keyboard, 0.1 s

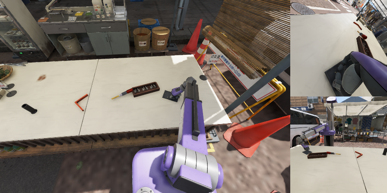R 283 882 615, 10 100 0, -99 10 -7, 0, tips 17 36 104, 19 59 104, 6 37 87, -8 31 78, -18 32 70. Base. Head -5 54. Camera 1653, 0 81 59, 100 0 0

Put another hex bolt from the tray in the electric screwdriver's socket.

> f3
